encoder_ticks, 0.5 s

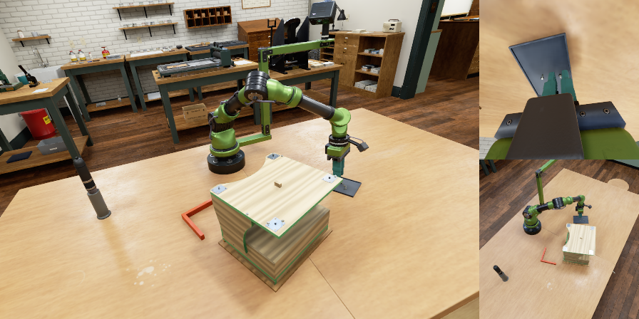R joints -10 52 56 95 -72 67 -144, 325 346 797, 7 5 -100, -49 87 0, 12. Camera 957 -238 1350, -83 26 -50, 35 93 -9
1939,2644,2685,3133,1228,2806,415,12

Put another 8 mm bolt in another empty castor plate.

1939,2673,2681,3140,1199,2789,428,12
